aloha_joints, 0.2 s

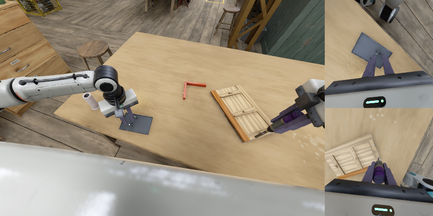R joints 89 80 -88 117 -91 91 132, 375 -381 147, 0 -2 -100, -100 9 0, 29. L joints 65 52 -82 121 71 -88 107, 370 205 42, 1 0 -100, -63 78 0, 24. Torso joints 340. Base. Camera 140 10 536, 54 8 -84, 14 -99 0
[1.133, 0.912, -1.428, 2.106, 1.232, -1.527, 1.866, 0.19, 1.545, 1.397, -1.539, 2.047, -1.584, 1.585, 2.308, 0.23, 0.340, 0.000, 0.000, 0.000]

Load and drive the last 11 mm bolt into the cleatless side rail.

[1.132, 0.909, -1.430, 2.102, 1.232, -1.528, 1.865, 0.19, 1.534, 1.392, -1.546, 2.038, -1.592, 1.574, 2.305, 0.00, 0.340, 0.000, 0.000, 0.000]
